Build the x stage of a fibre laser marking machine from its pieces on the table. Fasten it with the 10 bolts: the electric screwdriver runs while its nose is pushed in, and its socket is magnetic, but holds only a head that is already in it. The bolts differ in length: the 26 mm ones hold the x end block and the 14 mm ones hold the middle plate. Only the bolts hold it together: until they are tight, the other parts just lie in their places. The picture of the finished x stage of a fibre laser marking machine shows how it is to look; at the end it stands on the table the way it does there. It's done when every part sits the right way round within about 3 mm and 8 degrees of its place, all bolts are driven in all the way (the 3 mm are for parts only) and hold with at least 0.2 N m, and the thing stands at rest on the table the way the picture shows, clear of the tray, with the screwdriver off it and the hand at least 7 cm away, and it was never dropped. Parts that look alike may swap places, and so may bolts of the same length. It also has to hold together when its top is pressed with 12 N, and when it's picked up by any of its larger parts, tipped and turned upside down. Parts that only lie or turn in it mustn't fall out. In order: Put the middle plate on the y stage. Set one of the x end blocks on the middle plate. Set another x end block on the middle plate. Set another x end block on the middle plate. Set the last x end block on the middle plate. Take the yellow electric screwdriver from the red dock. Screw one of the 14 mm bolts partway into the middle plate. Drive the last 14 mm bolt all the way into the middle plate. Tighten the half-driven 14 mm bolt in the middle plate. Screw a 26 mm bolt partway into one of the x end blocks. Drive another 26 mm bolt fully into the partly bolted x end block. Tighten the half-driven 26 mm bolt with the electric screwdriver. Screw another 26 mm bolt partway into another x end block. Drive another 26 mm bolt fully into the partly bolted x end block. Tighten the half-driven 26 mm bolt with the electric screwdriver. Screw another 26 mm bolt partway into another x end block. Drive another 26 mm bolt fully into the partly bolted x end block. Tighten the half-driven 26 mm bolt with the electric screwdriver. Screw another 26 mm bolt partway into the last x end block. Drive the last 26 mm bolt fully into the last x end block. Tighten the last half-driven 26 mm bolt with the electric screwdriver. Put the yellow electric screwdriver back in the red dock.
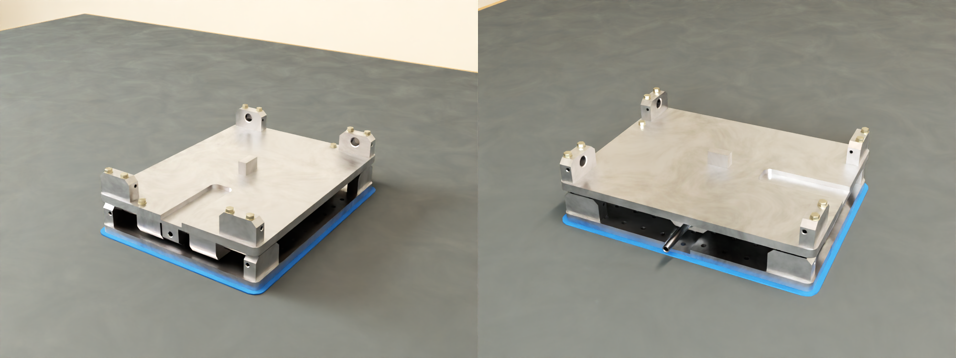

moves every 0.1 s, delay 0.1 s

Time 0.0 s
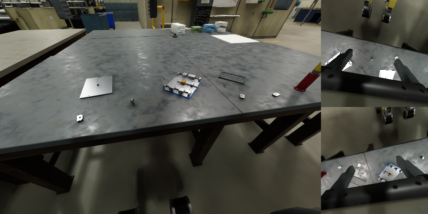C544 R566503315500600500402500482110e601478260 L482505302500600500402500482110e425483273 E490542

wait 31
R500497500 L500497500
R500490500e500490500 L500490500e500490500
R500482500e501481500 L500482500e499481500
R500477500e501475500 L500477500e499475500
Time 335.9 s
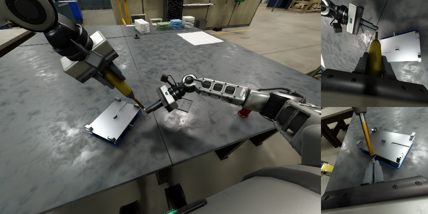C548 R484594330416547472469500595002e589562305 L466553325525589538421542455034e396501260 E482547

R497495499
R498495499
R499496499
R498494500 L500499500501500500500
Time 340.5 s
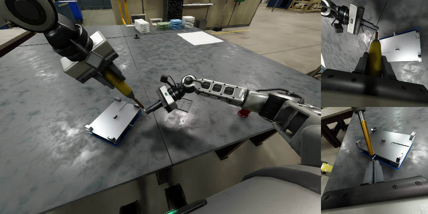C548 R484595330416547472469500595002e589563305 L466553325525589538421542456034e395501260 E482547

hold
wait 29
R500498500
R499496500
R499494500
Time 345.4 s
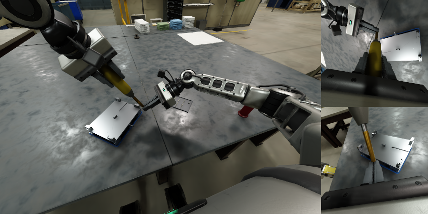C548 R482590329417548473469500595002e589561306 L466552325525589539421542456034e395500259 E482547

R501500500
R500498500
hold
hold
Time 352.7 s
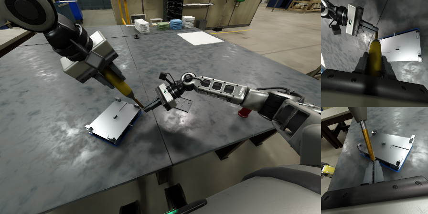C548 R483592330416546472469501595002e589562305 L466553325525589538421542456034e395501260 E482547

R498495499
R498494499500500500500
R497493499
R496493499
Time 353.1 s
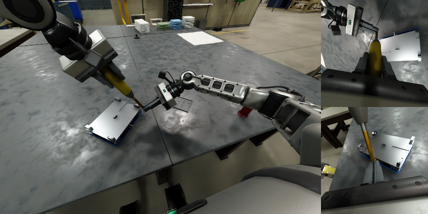C548 R482590330417548472469501595002e589561306 L466553325525589538421542456034e395500259 E482547

R496493498
hold
R498494499
R498496499 L501504500
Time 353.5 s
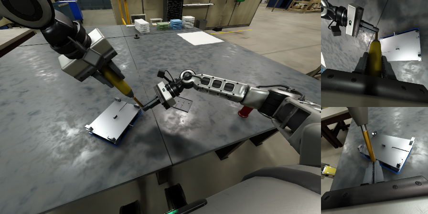C548 R482590329417548472469501595002e589560306 L466552325525589539421542456034e395500259 E482547

R500500500
R501503500
hold
hold
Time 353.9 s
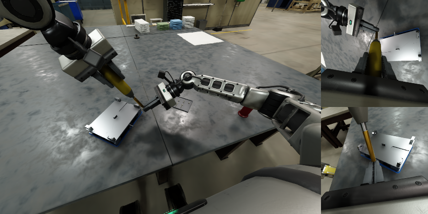C548 R482591329416547472469501595002e589561306 L466553325525589539421542456034e395501259 E482547

hold
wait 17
R500500500
R501501501
R502503501
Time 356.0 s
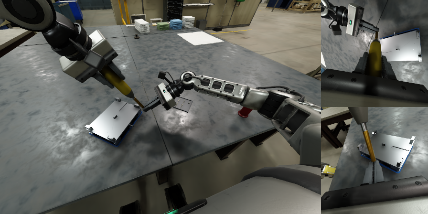C548 R482591329416547472469501595002e589561306 L466553325525589539421542456034e395501259 E482547

R502504501
R503506501501500498500
R504507501502500494500e501492503
R505506501503500492500
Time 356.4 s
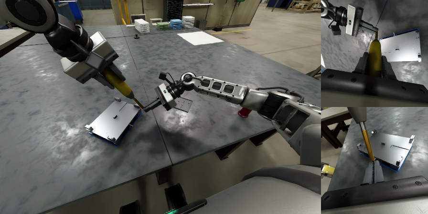C548 R483593330417549472469501595002e589561306 L466554325525589538421542456034e395501260 E482547

R504506501503500492500
R503506500502500494500
hold
hold
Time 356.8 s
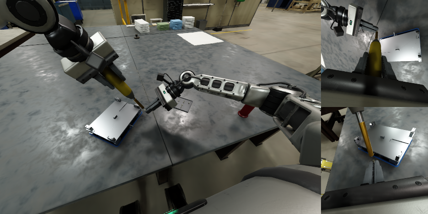C548 R484595330422557474469501595002e589558307 L466554325525589538421542456034e396501260 E482547

hold
hold
hold
hold
hold
hold
hold
hold
R500500500
hold
hold
R500500500
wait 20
R500499500
R499496499
R498494499
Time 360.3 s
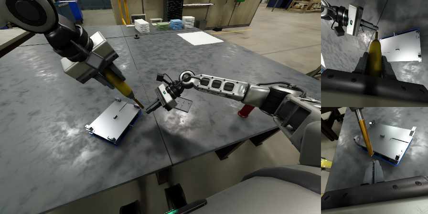C548 R484595330422557474469501595002e589558307 L466554325525589538421542456034e395501260 E482547

R498494499
R498494499
R498494499
R498495500
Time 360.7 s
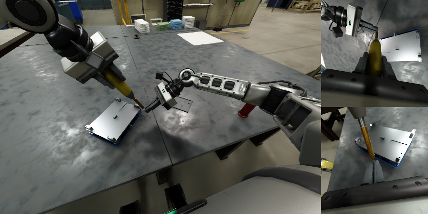C548 R484592330422557474469500595002e589557308 L466554325525589538421542456034e395501260 E482547

R498496500
R498496499
R498496499
R497494499
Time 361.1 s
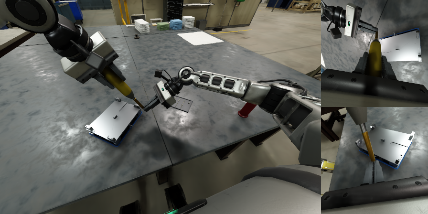C548 R483591330423558474469501595002e588557308 L466553325525589538421541456034e395501260 E482547

R496493498
R496492498
hold
R497494498
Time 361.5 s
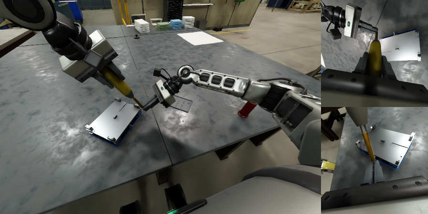C548 R482590330423559475469501595002e588556309 L466553325525589538420541456034e395500259 E482547

hold
R498497499
R500501500
R501503500
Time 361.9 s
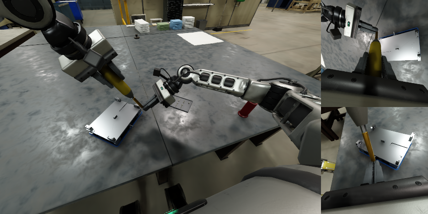C548 R483590330423558475469501595002e588556309 L466553325525589538420541456034e395500259 E482547

hold
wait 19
R500499500
R500501500
R501503500
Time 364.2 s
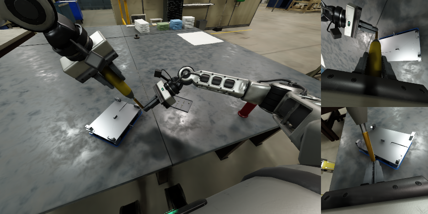C548 R483591330422558474469500595002e588557308 L466553325525589538420541456034e396501260 E482547

R502504501
R502505501499500501500
R502506501499500503500
R501505500499500504500
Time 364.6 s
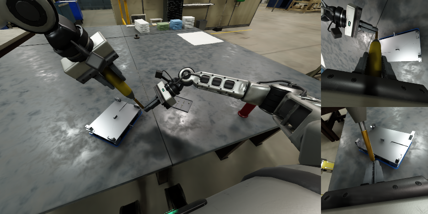C548 R483593330421556474469501595002e589559307 L466554325525589538421542456034e396501260 E482547

R501504500499500505500
R501504500498500505500
R502505500498500505500
R501504500499500505500
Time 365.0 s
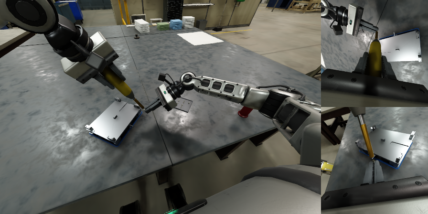C548 R484595330418550473469501595002e589562305 L466554325525589538421542456034e395501260 E482547

hold
hold
hold
hold
hold
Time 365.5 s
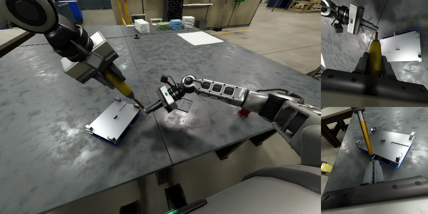C548 R484595330416547472469500595002e589563305 L466554325525589538421542456034e395501260 E482547

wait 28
R500498500
R499495499
R499494499
R499494500
R499494500
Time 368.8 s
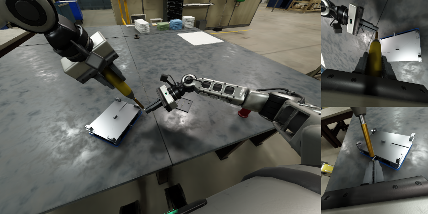C548 R484594330416547472469500595002e590562305 L466554325525589538421542456034e396501260 E482547

R499494499
R499495499
R498496499
R498496499
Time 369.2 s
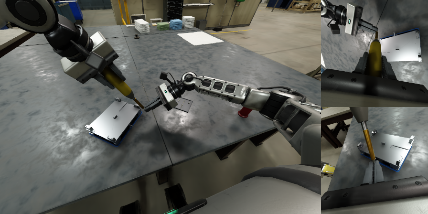C548 R483591330416547472469500595002e590561305 L466554325525589538421542456034e395501260 E482547

R497495499
R497493499
R496492498
R496493499
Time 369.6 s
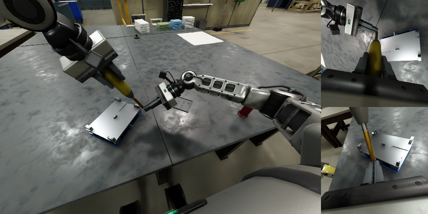C548 R483590330416548473469500595002e589560306 L466553325525589538421541456034e395500259 E482547

R496493499
hold
hold
R499497499
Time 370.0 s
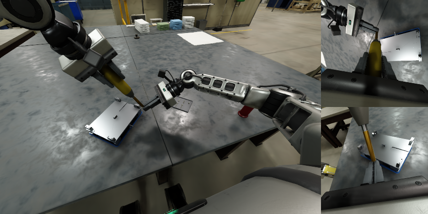C548 R482590330417549473469500595002e589560306 L466552325525589539421542456034e395500259 E482547

R501501500
R501502500
hold
hold
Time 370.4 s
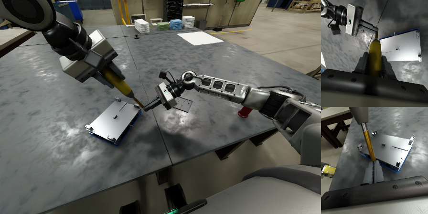C548 R483591330416547473469500595002e589561306 L466553325525589539421542456034e395501259 E482547

R499498500
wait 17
R500499500
R501501500
R502503500
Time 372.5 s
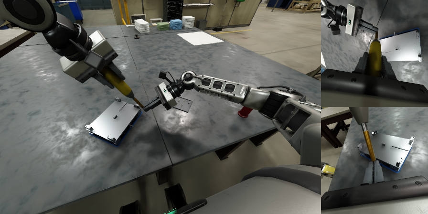C548 R483591330416547472469500595002e589561306 L466553325525589539421542456034e395501259 E482547

R502505501499500500500
R503506501500500496500
R504507501503500489500
R505506501505500484500
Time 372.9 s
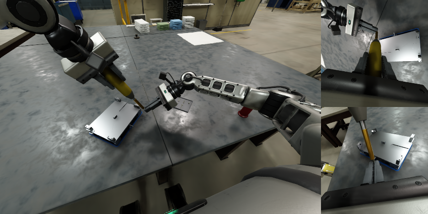C548 R484593330420553473469501595002e589560306 L466554325525589538421542456034e395501260 E482547

R506506501506500482500
R505504501505500486500e495483510
R502503501502500493500
hold
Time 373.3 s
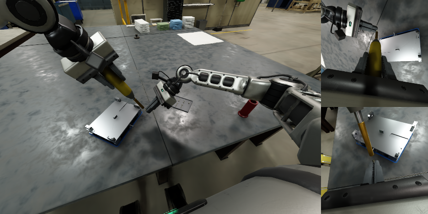C548 R486595331432569477469501595002e587553310 L466554325525589538421542456034e396501260 E482547

hold
hold
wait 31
R499498500
R497496499
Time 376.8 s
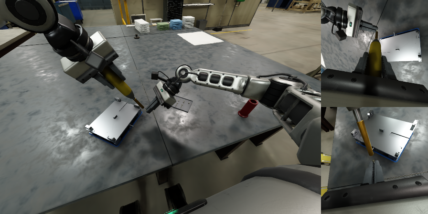C548 R486595331432569477469501595002e587553310 L466553325525589538421542456034e395501260 E482547

R496495499
R497495498
R498495499
R498496499
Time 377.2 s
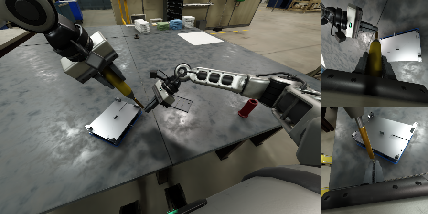C548 R484593330432569477469501595002e586553311 L466553325525589538421542456034e396501260 E482547

R498496499
R498496499
R498494500
R498494500
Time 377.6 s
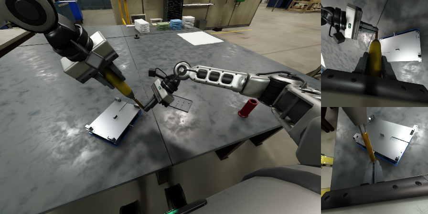C548 R483591330432569477469501595002e586552311 L466553325525589538421542456034e396501260 E482547

R497494499
R496493499
R496493499
R497494499
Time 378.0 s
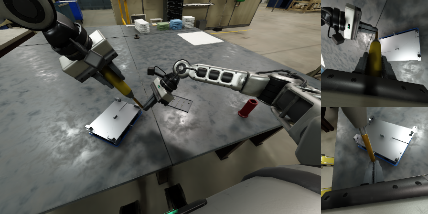C548 R483590330433570477469501595002e585551312 L466553325524589538420541456034e396500259 E482547

hold
hold
R499499499
R500503500
R500503500
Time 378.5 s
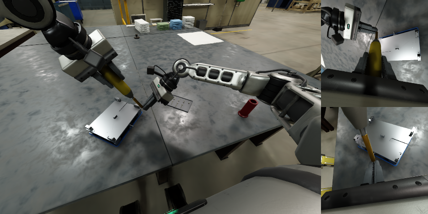C548 R483590330432570477469501595002e585552312 L466553325524589538420541456034e396500260 E482547

hold
hold
hold
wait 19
R500500499500500500514
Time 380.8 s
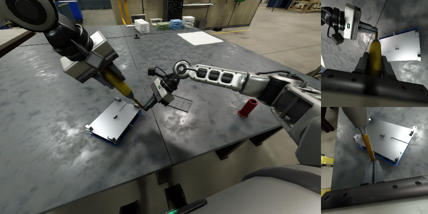C548 R483591330432569477469501595002e586552312 L466553325524589538420541456034e396500260 E482547

R499500499500500500511
hold
R501502500
hold
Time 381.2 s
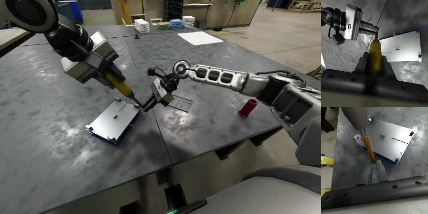C548 R483591330432569477469501595013e586552312 L466553325525589538421542456034e396501260 E482547

R504500501 L486498496498500504500
R508497503 L464497489496500511500e493492486
R511495503 L450497485496500515500
R511494503 L447497484495500517500
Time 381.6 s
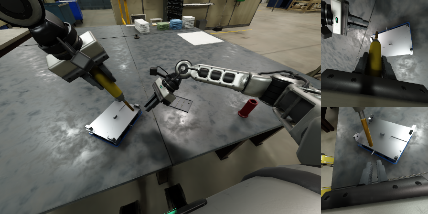C548 R486590331432569477469501595013e588551311 L453553321513593534416528454034e392499255 E482547

R518499509505497497500 L450499486495500516500e492495483
R530507519513492493503 L456500488496500514500
R538512525517488490500 L463502489496500512500
R541513527517487489493 L470505491497500510500
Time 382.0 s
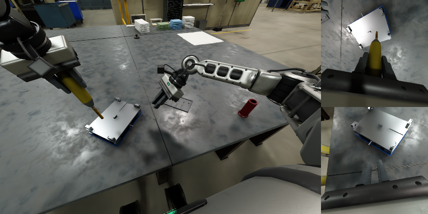C548 R498592338441578482459490590016e591549309 L434553316492596528412507453034e389498248 E482547

R540513527515487488500 L480509495498500506500
R540513526514486486500 L491512498499500503500
R540513526514485485500 L498510499
R541512526513485485500
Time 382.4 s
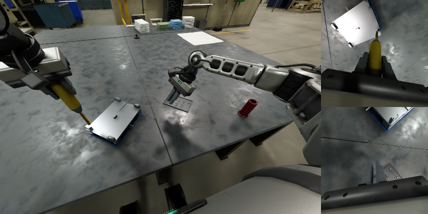C548 R516598349461591490438481576009e593546309 L428558315486596526412500453034e387499247 E482547

R541512525510485485500
R540512524509485484500 Le502496500
R537512524508486484500
R536512523506487485500
